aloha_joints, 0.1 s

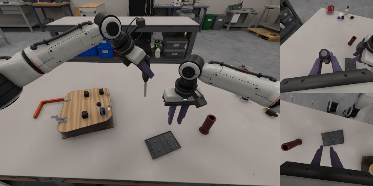R joints 79 32 -80 94 81 -94 -125, 484 -136 140, 0 1 -100, -9 100 1, 30. L joints 87 20 -72 76 81 -69 3, 626 -18 289, 37 -47 -80, -79 -61 0, 31. Torso joints 362. Base. Camera 154 3 580, 76 2 -66, 3 -100 0
[1.518, 0.348, -1.255, 1.328, 1.420, -1.203, 0.044, 0.24, 1.371, 0.560, -1.389, 1.633, 1.415, -1.648, -2.180, 0.23, 0.362, 0.000, 0.000, 0.000]

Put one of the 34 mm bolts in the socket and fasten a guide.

[1.519, 0.349, -1.253, 1.330, 1.422, -1.204, 0.045, 0.17, 1.327, 0.534, -1.422, 1.625, 1.372, -1.599, -2.317, 0.23, 0.362, 0.000, 0.000, 0.000]
